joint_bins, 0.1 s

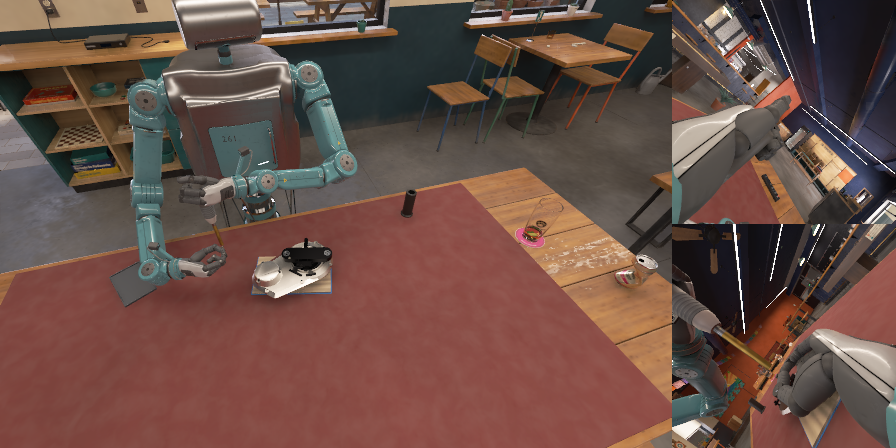R joints 21 21 -17 66 130 -75 -13, 436 -116 142, -41 89 19, 91 42 4, 0, tips 18 42 104, 19 54 108, 7 45 63. L joints 52 13 -66 104 17 -7 118, 418 -179 371, -30 -94 15, -95 28 -15, 0, tips 66 -94 80, 22 -40 74, 5 -41 74. Torso joints 311. Base. Camera 1105 17 850, -67 21 -71, 29 96 1

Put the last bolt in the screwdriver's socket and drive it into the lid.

128 128 128 128 128 128 128 0 128 127 128 128 127 128 128 128 128 128 128 128 128 128 128 128 0 128 128 128 128 128 128 128 128 128 128 128 128 128
